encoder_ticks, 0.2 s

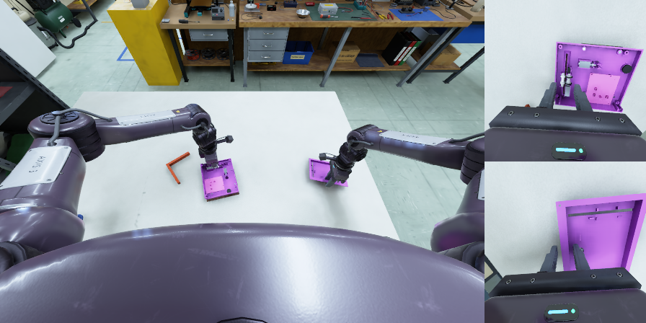R joints 77 55 -121 74 -56 10 -145, 422 -409 39, -17 5 -98, 96 -23 -18, 30. L joints 75 30 -102 84 -67 -15 -114, 499 132 98, 8 0 -100, -97 -23 -8, 34. Torso joints 818. Base. Head 0 60. Camera 123 -2 752, 50 0 -87, 0 -100 0
2930,2671,673,2885,1406,2160,394,30,2899,2389,890,3006,1291,1877,754,34,818,0,0,2048,2048,2731

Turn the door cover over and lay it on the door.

2930,2671,673,2885,1406,2160,394,0,2899,2389,890,3006,1291,1877,754,34,818,0,0,2048,2048,2732
